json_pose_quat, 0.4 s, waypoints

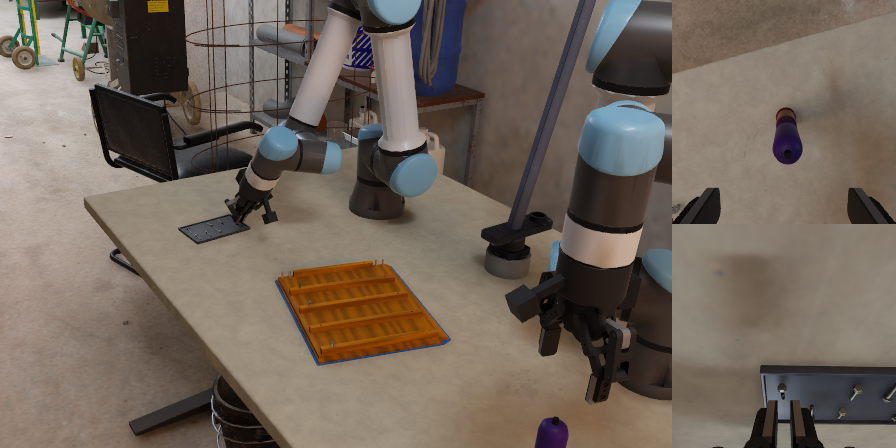R 433 -482 800, 7 -56 -83, 99 12 0, 9. L 543 581 1057, 1 0 -100, -26 -97 0, 85. Camera 1157 989 1547, -51 -75 -43, -83 55 4
{"right": {"position": [0.433, -0.482, 0.800], "rotation": [0.223, 0.632, 0.716, -0.194], "gripper": 0.009}, "left": {"position": [0.543, 0.581, 1.057], "rotation": [0.001, -0.992, 0.130, -0.002], "gripper": 0.085}}

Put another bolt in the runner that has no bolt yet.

{"right": {"position": [0.432, -0.478, 0.789], "rotation": [0.238, 0.628, 0.711, -0.209], "gripper": 0.010}, "left": {"position": [0.543, 0.581, 1.056], "rotation": [-0.001, -0.992, 0.130, 0.000]}}
